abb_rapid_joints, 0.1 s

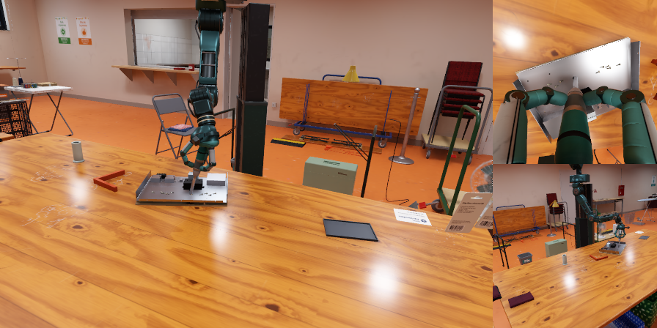R joints -81 24 80 16 -75 131, 160 477 114, 24 -3 -97, 57 -81 16, 24, tips 0 -21 136, 19 11 136, -16 9 136. Torso joints 747. Base. Camera 200 1485 494, -19 -92 -34, -98 19 5
MoveAbsJ [-81.1,23.7,79.8,15.7,-75.4,131.3], vmax, fine, tool0;
g_MoveTo 23.8;
Set_thumb [0.0,-20.7,136.1];
Set_index [18.6,10.7,136.1];
Set_middle [-15.9,9.2,136.0];
Set_torso [746.9];
Set_base [0.0,0.0,0.0];

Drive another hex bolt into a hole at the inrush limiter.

MoveAbsJ [-80.4,24.7,78.5,18.3,-78.1,125.6], vmax, fine, tool0;
g_MoveTo 9.0;
Set_thumb [0.0,-4.8,124.0];
Set_index [0.6,-3.3,120.1];
Set_middle [-1.9,-3.8,123.0];
Set_base [-0.1,0.0,0.0];
